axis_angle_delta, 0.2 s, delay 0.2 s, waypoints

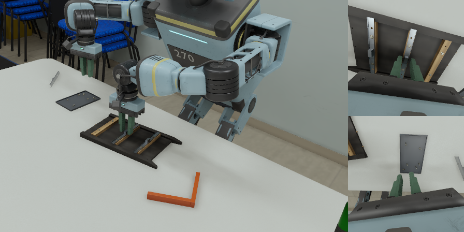R 394 -302 881, -1 0 -100, 27 -96 0, 19. L 473 -2 796, 1 0 -100, 17 -98 0, 22. Base. Camera 1208 744 1461, -69 -52 -50, -63 77 8

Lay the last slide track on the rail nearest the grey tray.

right position: 0.0 0.0 0.1
left position: 0.0 0.0 1.6; rotation: -0.13 0.25 -0.96 0.6
base: 0.0 0.0 0.0
